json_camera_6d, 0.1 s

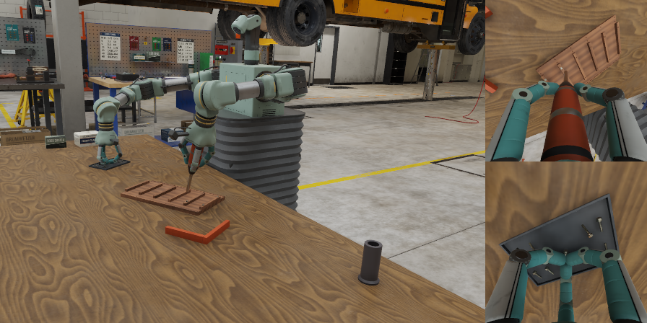R -575 11 1761, -4 96 27, -98 1 -19, 0, tips 0 -9 130, 7 4 130, -7 4 130. L -147 8 1249, -26 79 56, -84 -47 27, 26, tips 0 22 145, 18 -10 145, -18 -10 145. Base. Camera 502, 4 -96 -27
{"right": {"position": [-0.575, 0.011, 1.761], "rotation": [0.184, 0.269, -0.945, -0.982, 0.010, -0.188], "gripper": 0.000, "thumb": [0.000, -0.009, 0.130], "index": [0.007, 0.004, 0.130], "middle": [-0.007, 0.004, 0.130]}, "left": {"position": [-0.147, 0.008, 1.249], "rotation": [-0.476, 0.396, -0.785, -0.840, -0.469, 0.273], "gripper": 0.026, "thumb": [0.000, 0.022, 0.145], "index": [0.018, -0.010, 0.145], "middle": [-0.018, -0.010, 0.145]}, "base": [0.000, 0.000, 0.000]}

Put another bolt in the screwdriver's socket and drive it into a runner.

{"right": {"position": [-0.575, 0.012, 1.761], "rotation": [0.183, 0.271, -0.945, -0.982, 0.011, -0.187], "gripper": 0.000, "thumb": [0.000, -0.009, 0.130], "index": [0.005, 0.002, 0.129], "middle": [-0.006, 0.004, 0.130]}, "left": {"position": [-0.148, 0.006, 1.251], "rotation": [-0.476, 0.396, -0.785, -0.840, -0.468, 0.273], "gripper": 0.011, "thumb": [-0.001, -0.005, 0.129], "index": [-0.017, 0.010, 0.116], "middle": [0.021, 0.007, 0.113]}, "base": [0.000, 0.000, 0.000]}
